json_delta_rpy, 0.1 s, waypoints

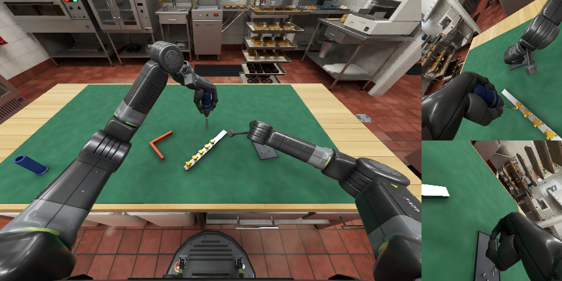R 574 -217 61, 13 -25 -96, 98 -13 17, 0, tips 18 41 106, 19 53 108, 7 44 66, -10 42 59, -21 41 53. L 561 18 251, 1 0 -100, -50 87 -1, 24, tips 20 -26 124, 24 -67 125, 6 -64 125, -10 -43 56, -22 -42 50. Base. Head 0 46. Camera 107 -1 587, 65 0 -76, 0 -100 0

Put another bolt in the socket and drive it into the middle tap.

{"right": {"position": {"x": 4.0, "y": 37.2, "z": 19.4}, "rotation": {"roll": -15.1, "pitch": -2.7, "yaw": 8.7}, "thumb": {"thumb_x": 0.2, "thumb_y": 1.6, "thumb_z": -0.7}, "index": {"index_x": 0.1, "index_y": -1.7, "index_z": -0.7}, "middle": {"middle_x": 0.0, "middle_y": -0.1, "middle_z": -0.8}, "ring": {"ring_x": -0.1, "ring_y": 0.0, "ring_z": 0.1}, "little": {"little_x": 0.4, "little_y": 0.0, "little_z": 0.0}}, "left": {"position": {"x": 1.0, "y": -0.5, "z": 3.0}, "rotation": {"roll": 0.1, "pitch": 0.1, "yaw": 0.5}, "grip": 0.11, "thumb": {"thumb_x": 2.0, "thumb_y": -33.9, "thumb_z": -13.9}, "index": {"index_x": -2.7, "index_y": 16.4, "index_z": -5.2}, "middle": {"middle_x": -0.2, "middle_y": 14.5, "middle_z": -6.7}, "ring": {"ring_x": -0.5, "ring_y": 0.7, "ring_z": -0.4}, "little": {"little_x": 0.3, "little_y": 0.0, "little_z": -0.1}}, "base": {"forward": 0.0, "left": 0.5, "turn_left": 0.0}, "head": {"pan": 0.3, "tilt": 0.5}}
